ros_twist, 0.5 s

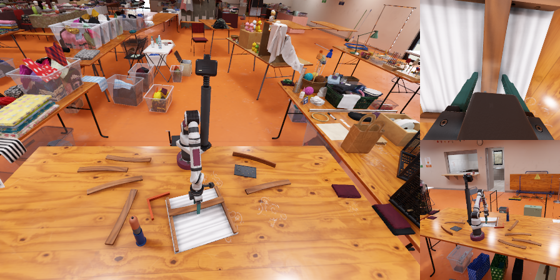R 230 303 24, 0 0 -100, -50 -86 1, 56. Camera 667 728 979, -61 -50 -62, -66 75 5

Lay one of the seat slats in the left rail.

twist: {linear: {x: 0.034, y: -0.035, z: 0.068}, angular: {x: 0.01, y: 0.00, z: -0.25}}
gripper: {position: 0.056}
